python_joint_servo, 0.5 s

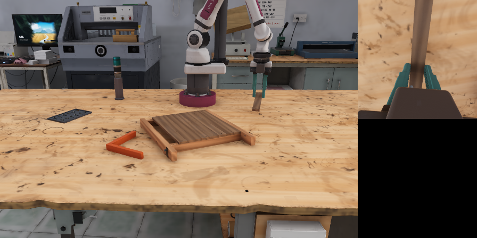R joints -63 22 134 -6 28 69, 129 253 73, -1 1 -100, -26 -96 -1, 26. Camera 1349 -32 384, -94 -4 -33, -4 100 -1
arm.servo_j([-1.092, 0.379, 2.333, -0.096, 0.489, 1.209])
arm.gripper.move(0.026)

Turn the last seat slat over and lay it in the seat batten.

arm.servo_j([-0.665, 0.289, 2.477, -0.113, 0.439, 0.646])
arm.gripper.move(0.020)
